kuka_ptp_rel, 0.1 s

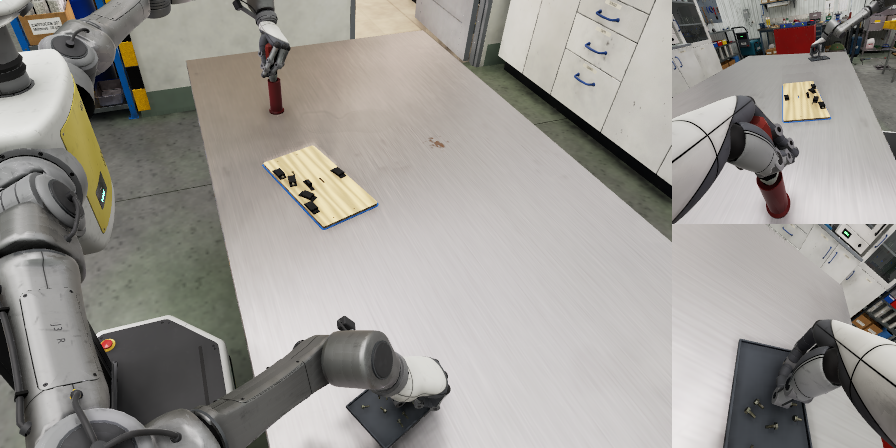R joints 23 87 -49 114 44 -40 59, 579 -486 6, 0 4 -100, 100 -5 0, 0, tips 19 45 122, 20 57 123, 7 48 70, -11 46 62. L joints 66 81 -73 58 150 -92 -61, 549 535 139, -38 -32 -87, -52 85 -8, 0, tips 18 -49 133, 27 -53 135, 6 -47 130, -12 -47 60. Torso joints 610. Base. Camera 327 -848 794, 22 70 -67, 95 -30 0

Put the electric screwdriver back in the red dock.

L: PTP_REL {A1 -0.23, A2 -0.11, A3 0.04, A4 0.01, A5 -0.02, A6 0.17, A7 -0.14}
L: GRIP(0.1)
L: SET_thumb({thumb_x 0.0, thumb_y -0.1, thumb_z 1.0})
